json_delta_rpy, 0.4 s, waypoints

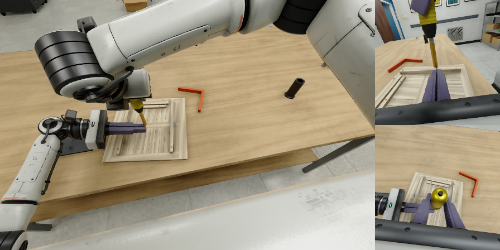R 483 65 226, 61 -6 -79, -9 -100 0, 32. L 479 79 79, 0 -96 -27, -100 0 0, 2. Base. Head -12 55. Camera 141 -15 542, 56 -12 -82, -21 -98 0

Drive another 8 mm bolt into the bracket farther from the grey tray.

{"right": {"position": {"x": -1.9, "y": 1.0, "z": 1.0}, "rotation": {"roll": 0.0, "pitch": 0.0, "yaw": 1.5}, "grip": 0.00}, "left": {"position": {"x": -0.2, "y": 0.0, "z": 0.1}, "grip": 0.00}}
